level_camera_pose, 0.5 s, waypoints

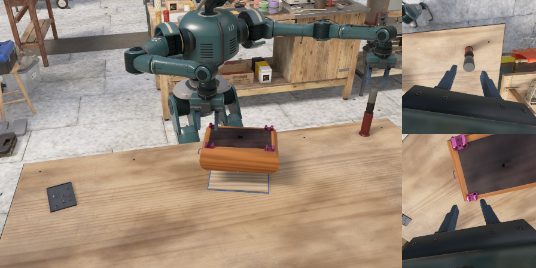R 5 722 1218, -1 100 0, 99 1 -13, 50. L 733 730 1575, 0 100 0, 99 0 -13, 54. Base. Camera 994, -1 53 85, 100 3 0
R501680555499600500599501487050 L683683644500600500599500487054 B500500500

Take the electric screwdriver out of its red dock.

L683690644500600500599500487054
